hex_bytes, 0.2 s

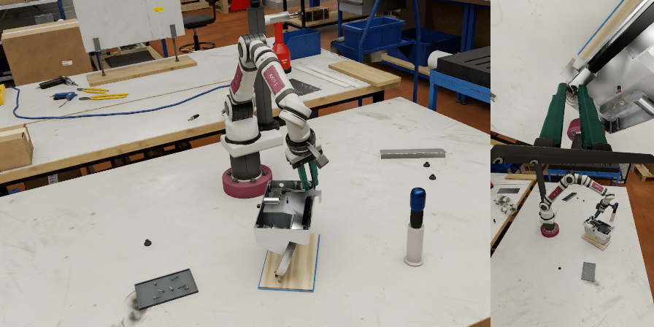R 105 623 1097, 14 93 34, -92 25 -31, 16. Camera 818, -4 45 89, 99 10 0

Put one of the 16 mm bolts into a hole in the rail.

800800800800800800CCB
